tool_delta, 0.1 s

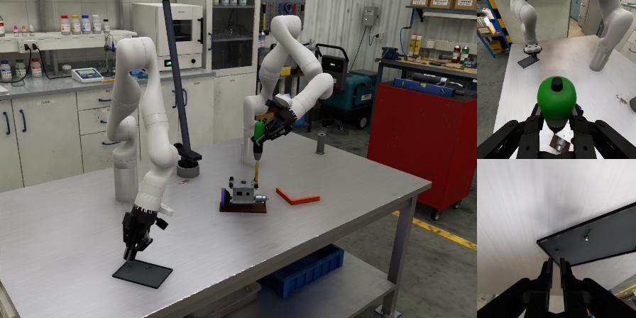R -295 756 1148, -30 91 -29, 70 0 -72, 11. L 94 507 1526, -75 56 -36, -43 0 90, 34. Camera 804, 1 36 93, 100 -4 0

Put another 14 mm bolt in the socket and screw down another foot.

R501501502 L500500500500500500466
